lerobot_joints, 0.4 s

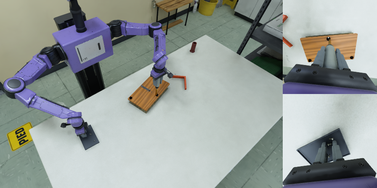R joints 104 61 52 103 -67 -75 -7, 481 -322 15, 0 0 -100, -92 40 0, 19. L joints 96 46 90 88 -48 -116 -100, 558 231 193, 1 0 -100, -2 -100 0, 32. Torso joints 693. Base. Camera 1097 -345 1088, -47 38 -79, 63 78 0
{"right_j1.pos": 104.2, "right_j2.pos": 61.3, "right_j3.pos": 52.3, "right_j4.pos": 102.9, "right_j5.pos": -67.3, "right_j6.pos": -75.3, "right_j7.pos": -6.6, "right_grip.pos": 20, "left_j1.pos": 96.0, "left_j2.pos": 45.8, "left_j3.pos": 90.3, "left_j4.pos": 88.3, "left_j5.pos": -47.8, "left_j6.pos": -115.8, "left_j7.pos": -100.2, "left_grip.pos": 34, "t1.pos": 692.5, "forward.pos": 0.0, "left.pos": 0.0, "turn_left.pos": 0.0}

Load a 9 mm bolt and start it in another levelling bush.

{"right_j1.pos": 104.1, "right_j2.pos": 61.3, "right_j3.pos": 52.2, "right_j4.pos": 102.8, "right_j5.pos": -67.4, "right_j6.pos": -75.2, "right_j7.pos": -6.7, "right_grip.pos": 14, "left_j1.pos": 96.3, "left_j2.pos": 45.6, "left_j3.pos": 90.2, "left_j4.pos": 88.2, "left_j5.pos": -47.6, "left_j6.pos": -116.0, "left_j7.pos": -100.0, "left_grip.pos": 0, "t1.pos": 692.3, "forward.pos": 0.2, "left.pos": 0.0, "turn_left.pos": 0.0}
